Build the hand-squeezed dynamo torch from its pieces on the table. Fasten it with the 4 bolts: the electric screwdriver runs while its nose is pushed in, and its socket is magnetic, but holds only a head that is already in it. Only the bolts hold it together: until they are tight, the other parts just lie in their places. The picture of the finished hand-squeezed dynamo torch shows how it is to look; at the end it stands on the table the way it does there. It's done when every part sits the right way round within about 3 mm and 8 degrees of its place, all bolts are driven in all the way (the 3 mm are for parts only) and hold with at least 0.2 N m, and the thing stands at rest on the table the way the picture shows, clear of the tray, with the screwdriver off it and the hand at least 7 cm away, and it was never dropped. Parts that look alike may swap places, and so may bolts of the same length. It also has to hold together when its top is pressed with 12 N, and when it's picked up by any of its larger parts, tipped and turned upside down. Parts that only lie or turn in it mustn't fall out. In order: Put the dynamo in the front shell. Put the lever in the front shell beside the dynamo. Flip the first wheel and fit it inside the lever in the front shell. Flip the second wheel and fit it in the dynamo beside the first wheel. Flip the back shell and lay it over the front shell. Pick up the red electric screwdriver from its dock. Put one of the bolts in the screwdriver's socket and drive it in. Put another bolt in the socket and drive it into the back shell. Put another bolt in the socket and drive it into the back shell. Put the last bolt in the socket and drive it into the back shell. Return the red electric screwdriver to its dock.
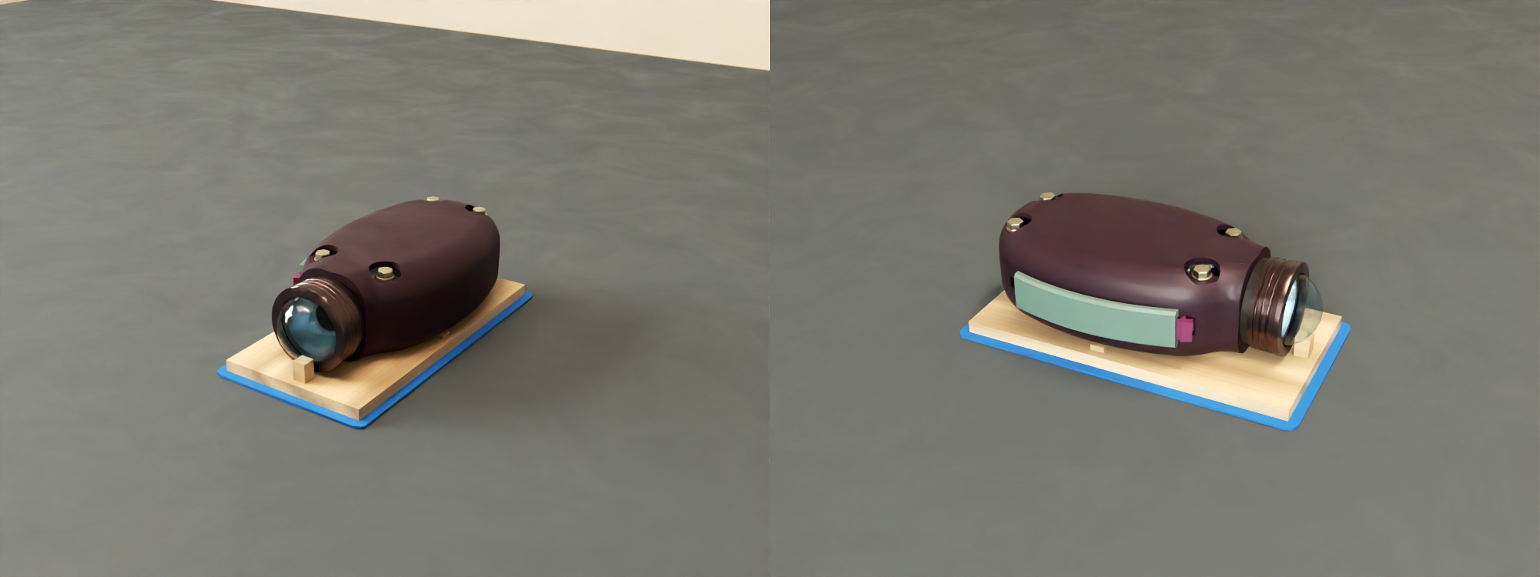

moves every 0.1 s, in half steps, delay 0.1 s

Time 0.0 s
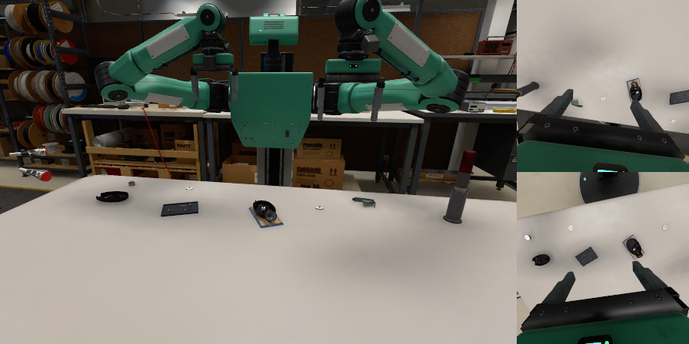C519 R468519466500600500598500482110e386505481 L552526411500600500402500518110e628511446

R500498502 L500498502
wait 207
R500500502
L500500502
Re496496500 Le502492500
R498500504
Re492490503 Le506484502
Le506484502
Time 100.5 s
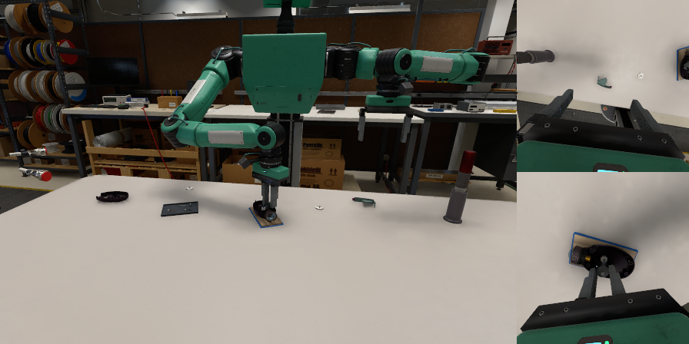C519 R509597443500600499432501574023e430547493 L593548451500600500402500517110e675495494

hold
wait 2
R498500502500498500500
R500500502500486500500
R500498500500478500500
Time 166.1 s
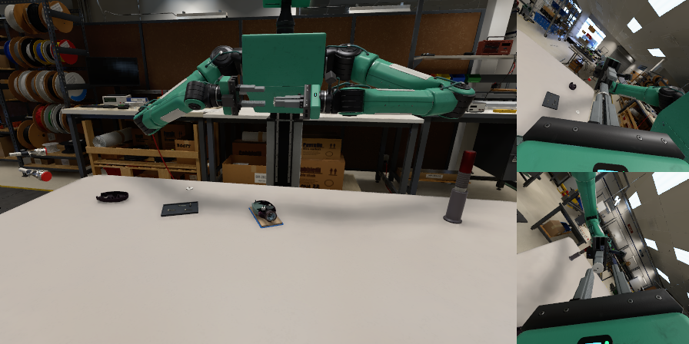C519 R506516467598500482494406466035e388544538 L513519465402501518514446583004e657519478

L492484506
R502498502
hold
hold
hold
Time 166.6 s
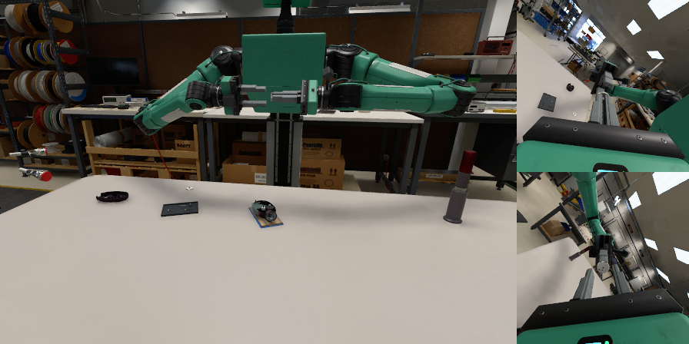C519 R506516467598500482494406466035e388544537 L511516465402501518514445583004e656518476

L500498502
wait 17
R500498502500500498475
R504498502496500500500
R508498499492500501500
R512498497488500503500
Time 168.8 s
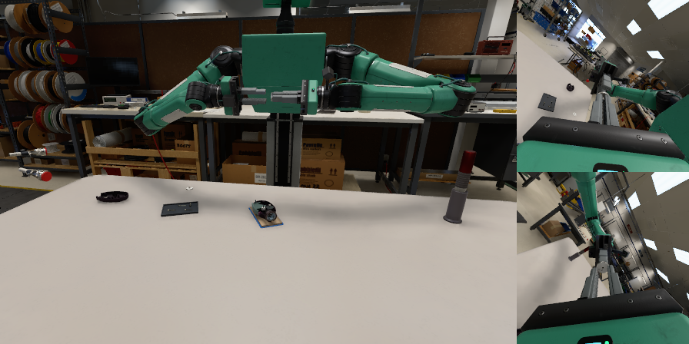C519 R506516466598500482494406467019e389545537 L511516465402501518514445583004e656518476

R510500497486500503500
R510500499488500501500
R508498499 L500498502
R506498500
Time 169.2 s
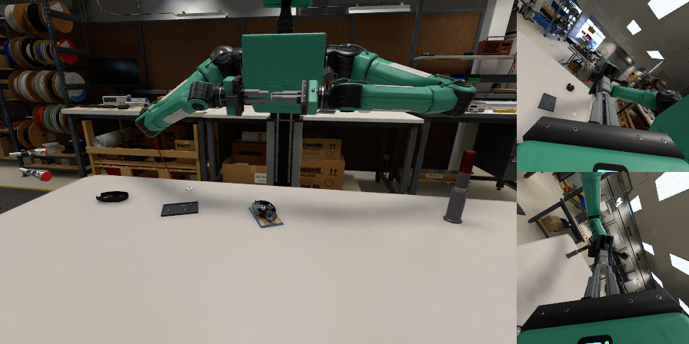C519 R509516466598499483495403476010e391547535 L511516465402501518514445583004e656518476

R504498502
R504498502
R504498502
R504500500
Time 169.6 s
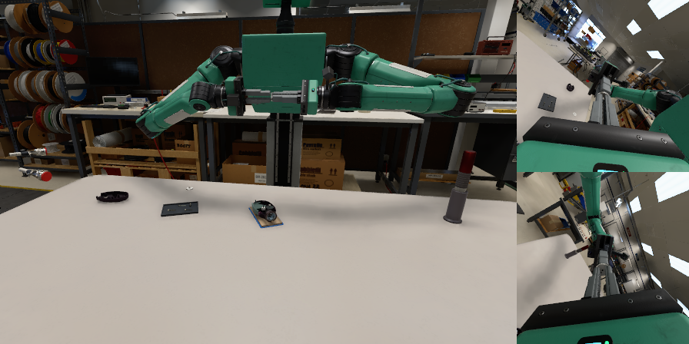C519 R510516465598499483495403476010e391547535 L511516465402501518514445583004e656518476

R504500502
R506500502
R508500501
R500498502
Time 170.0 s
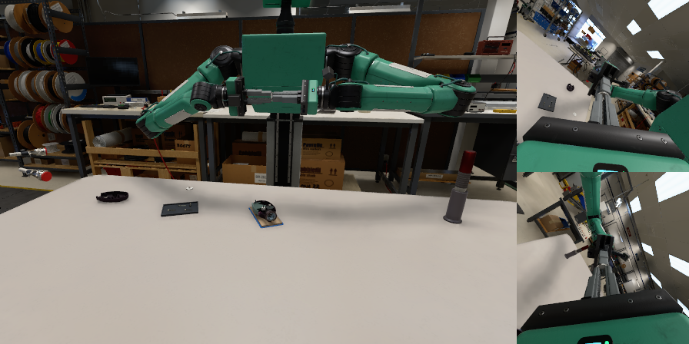C519 R510516465598499482495403476010e392547534 L512516465402501517514445583004e656518476

hold
hold
hold
hold
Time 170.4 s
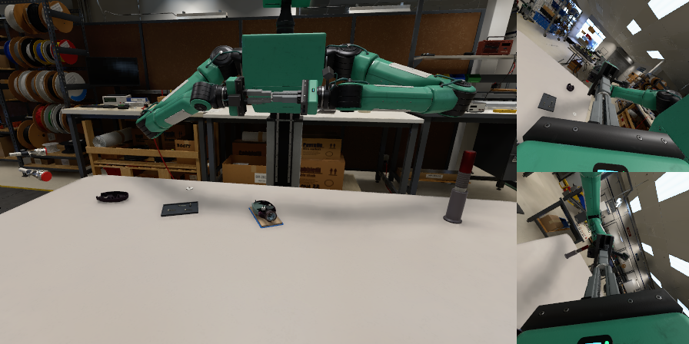C519 R510516465598499482495403476010e392547534 L512516465402501518514445583004e656518476

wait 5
R498500504500500500523
hold
R500498502
hold
R502498502
